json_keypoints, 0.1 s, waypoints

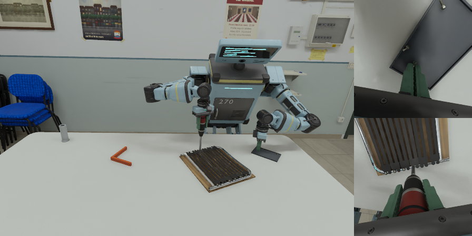R 374 -243 177, 0 1 -100, 42 -91 -1, 37. L 335 119 15, 0 0 -100, 95 -30 0, 2. Base. Camera 1411 -408 654, -92 2 -38, 1 100 2
{"right": {"points": [374.2, -243.5, 296.8, 361.8, -216.8, 177.0, 385.5, -268.6, 176.6]}, "left": {"points": [334.7, 119.6, 135.0, 345.0, 115.7, 15.0, 324.1, 122.3, 15.0]}, "base": [0.0, 0.0, 0.000]}

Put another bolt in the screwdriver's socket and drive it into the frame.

{"right": {"points": [375.3, -243.5, 301.8, 364.5, -222.3, 181.9, 384.7, -264.6, 181.8]}, "left": {"points": [334.5, 120.1, 134.2, 345.4, 115.8, 14.2, 323.2, 122.8, 14.2]}, "base": [-0.2, -0.1, -0.001]}
